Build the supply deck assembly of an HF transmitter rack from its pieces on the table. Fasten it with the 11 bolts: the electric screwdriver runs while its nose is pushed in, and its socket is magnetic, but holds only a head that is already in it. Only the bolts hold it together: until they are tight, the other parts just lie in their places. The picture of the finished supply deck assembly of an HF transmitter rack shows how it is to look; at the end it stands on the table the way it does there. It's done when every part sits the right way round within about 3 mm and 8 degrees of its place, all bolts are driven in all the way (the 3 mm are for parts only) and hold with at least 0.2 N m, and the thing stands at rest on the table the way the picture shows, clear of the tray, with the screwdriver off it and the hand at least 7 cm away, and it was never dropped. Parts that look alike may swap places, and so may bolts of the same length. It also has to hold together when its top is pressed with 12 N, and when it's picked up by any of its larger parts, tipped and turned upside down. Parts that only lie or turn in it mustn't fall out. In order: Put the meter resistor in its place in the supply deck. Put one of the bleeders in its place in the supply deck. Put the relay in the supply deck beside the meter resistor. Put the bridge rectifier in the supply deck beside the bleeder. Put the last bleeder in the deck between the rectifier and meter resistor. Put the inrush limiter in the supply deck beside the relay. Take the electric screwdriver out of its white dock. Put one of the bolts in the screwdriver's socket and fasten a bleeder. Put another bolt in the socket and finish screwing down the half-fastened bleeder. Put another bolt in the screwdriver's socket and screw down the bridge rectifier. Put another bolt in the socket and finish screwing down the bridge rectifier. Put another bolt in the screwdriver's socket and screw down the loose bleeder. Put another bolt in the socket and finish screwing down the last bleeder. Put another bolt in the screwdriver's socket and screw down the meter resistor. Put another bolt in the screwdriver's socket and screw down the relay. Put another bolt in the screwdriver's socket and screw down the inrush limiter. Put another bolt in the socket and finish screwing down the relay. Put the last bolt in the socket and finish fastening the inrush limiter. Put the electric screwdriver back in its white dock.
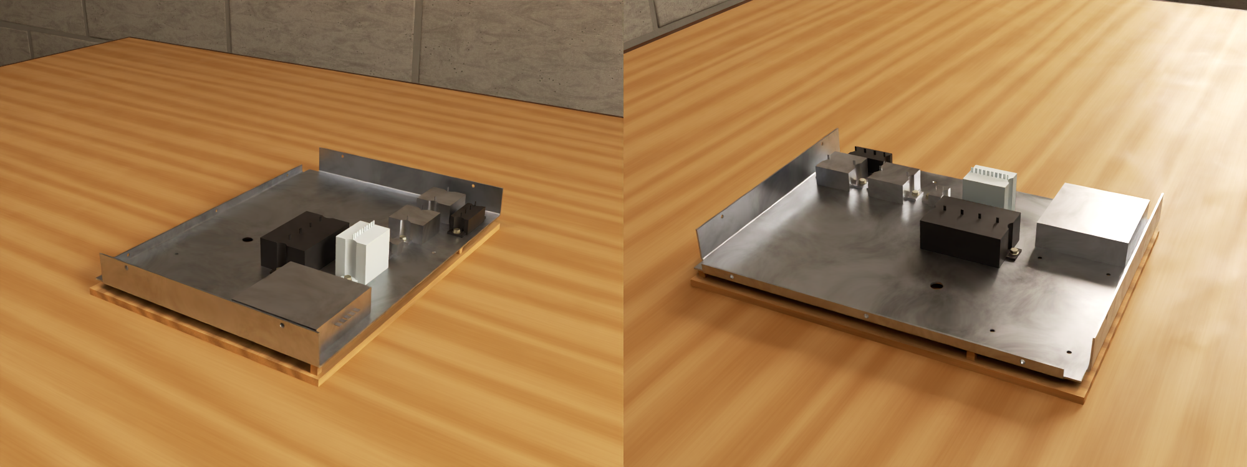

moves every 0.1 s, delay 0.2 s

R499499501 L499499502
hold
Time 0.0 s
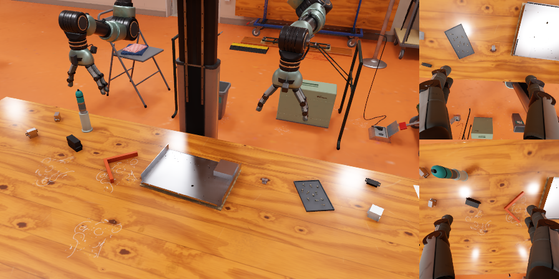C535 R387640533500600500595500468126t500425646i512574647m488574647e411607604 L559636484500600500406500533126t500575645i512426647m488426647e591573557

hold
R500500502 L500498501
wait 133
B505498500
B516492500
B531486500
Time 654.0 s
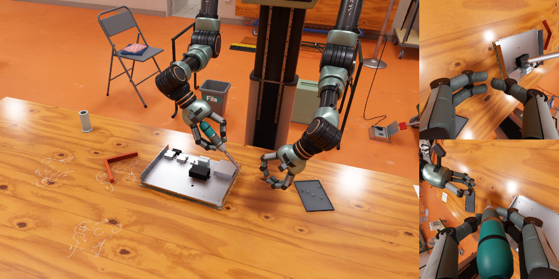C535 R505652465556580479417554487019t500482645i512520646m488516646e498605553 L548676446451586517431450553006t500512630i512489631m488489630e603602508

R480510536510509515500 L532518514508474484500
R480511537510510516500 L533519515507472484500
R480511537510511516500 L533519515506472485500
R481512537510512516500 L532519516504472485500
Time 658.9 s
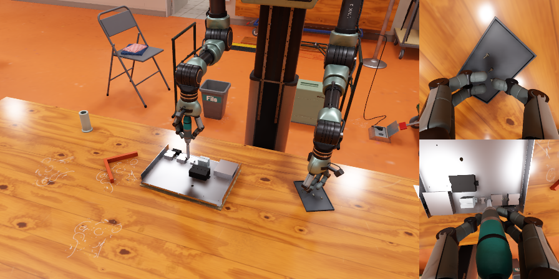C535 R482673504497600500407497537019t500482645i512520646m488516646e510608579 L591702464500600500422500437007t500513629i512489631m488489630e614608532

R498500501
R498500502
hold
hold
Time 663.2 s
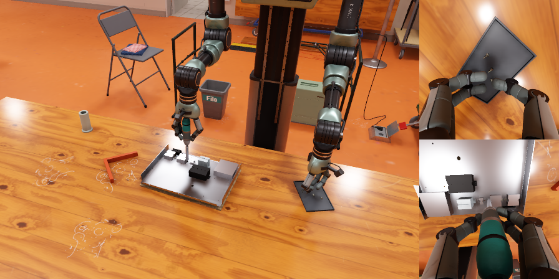C535 R481676504497600500407498537019t500482645i512520646m488516646e508608579 L591702464500600500422500437007t500513629i512489631m488489630e614608532

R500500500
R500500501
hold
R501499501
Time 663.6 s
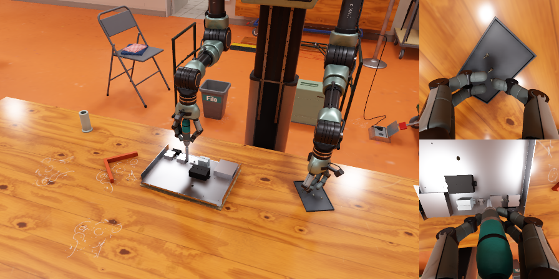C535 R481676504497600500407498537019t500482645i512520646m488516646e508608579 L591702464500600500422500437007t500513629i512489631m488489630e614608532

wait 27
R500499501
R500502501
R500504501
R501505502
R501505502
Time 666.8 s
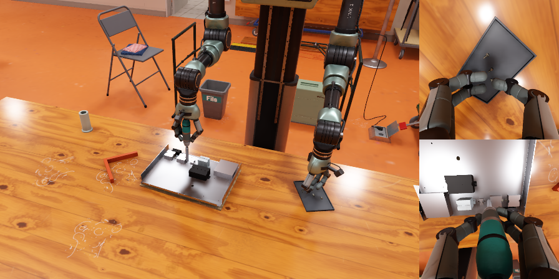C535 R481677504497600499407497537019t500482645i512520646m488516646e508608579 L591702464500600500422500437007t500513629i512489631m488489630e614608532

hold
R500504502i500476490
hold
R499504502
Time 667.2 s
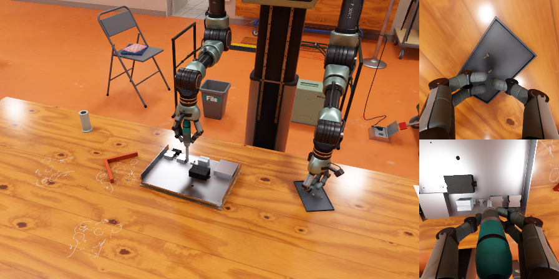C535 R481677504497600499407497537019t500482645i512520646m488516646e508608579 L591702464500600500422500437007t500513629i512489631m488489630e614608532

hold
R500504501
R501504501
R502504502
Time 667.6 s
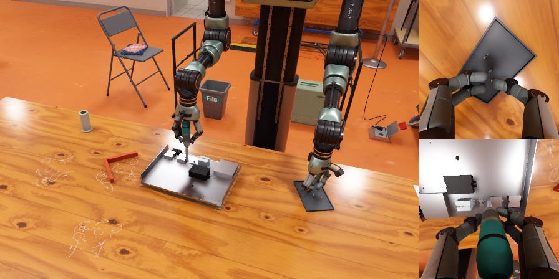C535 R481678504497600499407497537019t500482645i512520646m488516646e508608579 L591702464500600500422500437007t500513629i512489631m488489630e614608532

R501504503
R500505504
L500499501
R499504502
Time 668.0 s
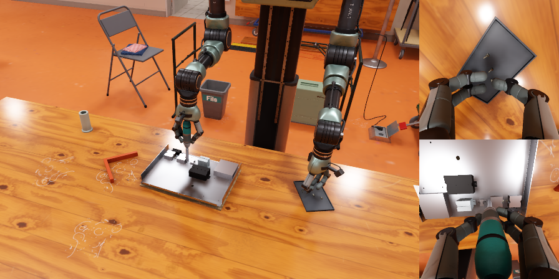C535 R481678504497600499407497537019t500482645i512520646m488516646e508608579 L591702464500600500422500437007t500513629i512489631m488489630e614608532

hold
R500505501
R501505501
hold
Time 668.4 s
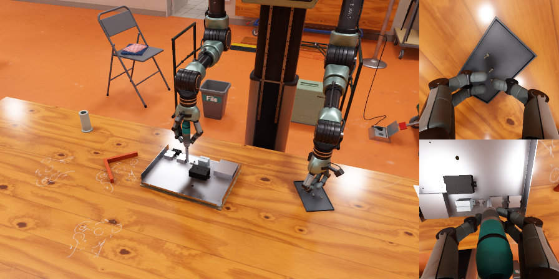C535 R481678504497600499407497537019t500482645i512520646m488516646e508608579 L591702464500600500422500437007t500513629i512489631m488489630e614608532

hold
R500504503
hold
hold
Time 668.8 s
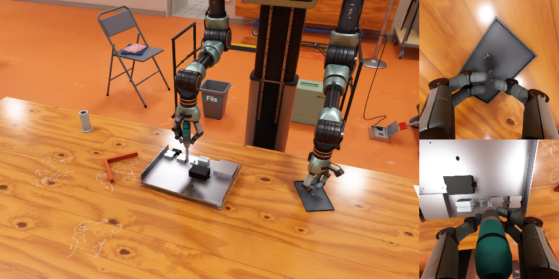C535 R481678504497600499407497537019t500482645i512520646m488516646e508608579 L591702464500600500422500437007t500513629i512489631m488489630e614608532

hold
hold
hold
R500505502
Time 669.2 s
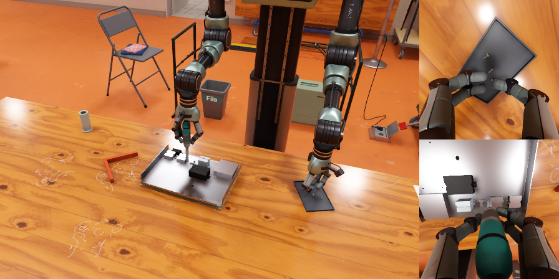C535 R481678504497600499407497537019t500482645i512520646m488516646e508608579 L591702464500600500422500437007t500513629i512489631m488489630e614608532

hold
hold
hold
hold
